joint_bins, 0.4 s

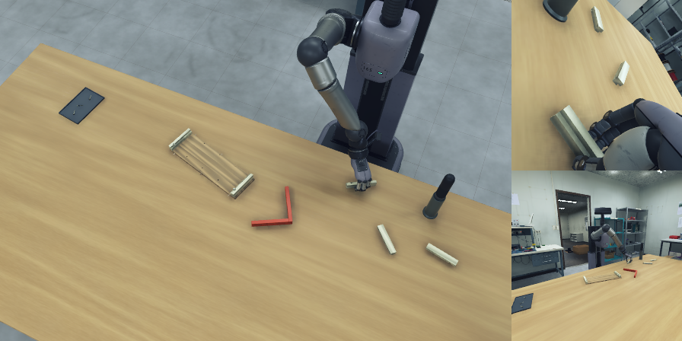R joints 118 4 40 110 43 28 -76, 444 98 13, 0 0 -100, 79 62 0, 14, tips 12 24 105, 18 51 105, 3 49 105, -11 50 102. Torso joints 683. Base. Camera 1412 176 1552, -48 -23 -85, -42 91 -1

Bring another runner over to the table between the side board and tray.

128 128 128 128 128 128 128 0 129 137 126 127 124 127 128 129 128 128 125 128 128 128 128 128
